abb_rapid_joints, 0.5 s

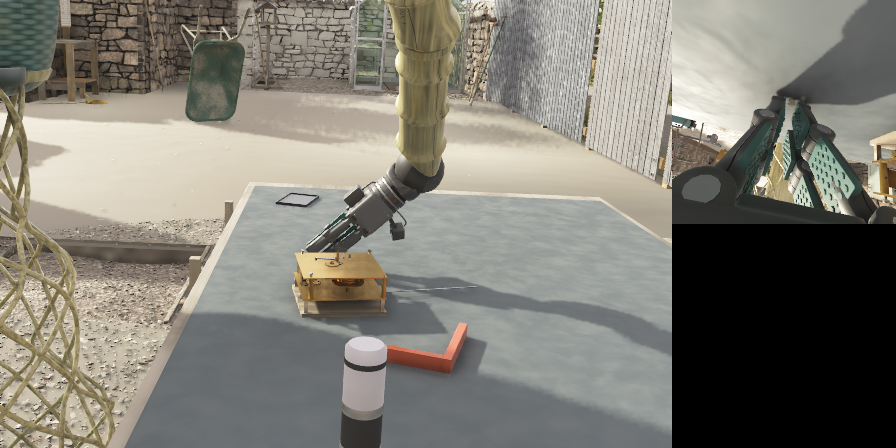R joints 77 60 54 90 -46 -64 -131, 514 -374 31, -50 52 -69, -72 -69 0, 11. Torso joints 846. Camera -397 -1291 428, 69 67 -26, 70 -71 5
MoveAbsJ [76.8,59.5,54.0,89.5,-46.4,-63.6,-131.0], vmax, fine, tool0;
g_MoveTo 10.5;
Set_torso [846.3];

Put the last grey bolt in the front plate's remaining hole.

MoveAbsJ [76.9,59.7,54.0,89.6,-46.4,-63.6,-131.1], vmax, fine, tool0;
g_MoveTo 0.5;
